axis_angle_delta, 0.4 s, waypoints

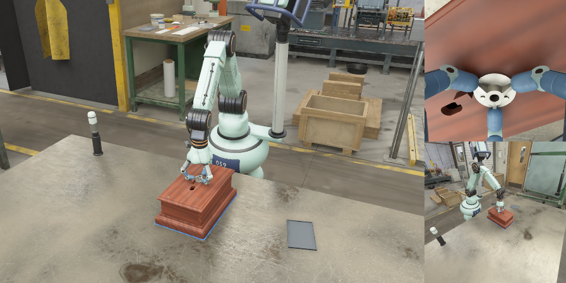R 442 52 121, -3 0 -100, -46 89 1, 39, tips 0 -28 132, 23 13 131, -24 14 131. Base. Camera 1558 566 907, -82 -34 -45, -39 92 2

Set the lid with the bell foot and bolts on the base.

position: -0.1 0.0 -0.6; rotation: 0.96 -0.29 -0.03 0.1; gripper: 2.4; thumb: 0.0 1.1 -0.6; index: -1.6 -0.9 -1.0; middle: 1.6 -0.9 -1.0
